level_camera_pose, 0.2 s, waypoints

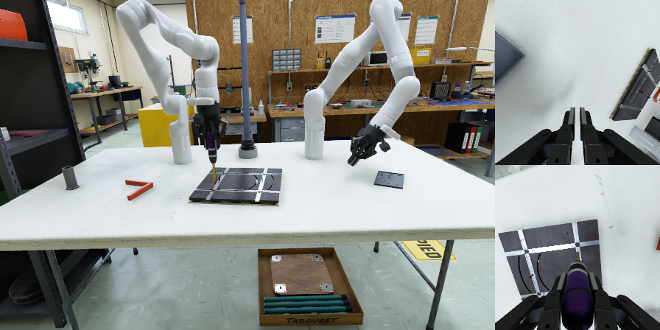R -136 238 934, 0 100 0, -96 0 29, 31. L 398 345 1006, -55 83 0, -80 -53 -30, 7. Camera 430, -1 33 94, 100 4 0
R466559484500600500404500529031 L599586501445583500420447470007

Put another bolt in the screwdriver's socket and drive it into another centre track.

R465562484500600500404500529021 L604586501454589501423461449009
